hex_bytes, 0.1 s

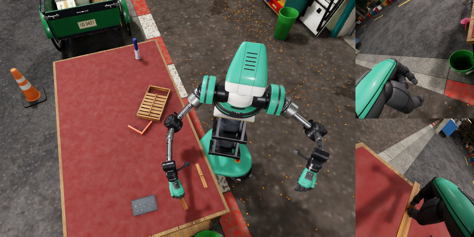R -12 1476 463, 3 100 -5, 38 -6 -92, 0, tips 15 38 125, 16 56 126, 7 44 65, -10 42 58, -21 41 52. L 613 1319 460, -1 100 0, 45 0 89, 14, tips 15 -26 124, 15 -67 126, 6 -43 75, -10 -40 66, -21 -39 59. Base. Camera 1579, -1 83 56, 100 2 0

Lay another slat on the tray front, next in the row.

800800800800800800FFF800800800800800800800800800800800800800800800800800800800800800DA08008008008008008008008008008008008008008008007917C3800
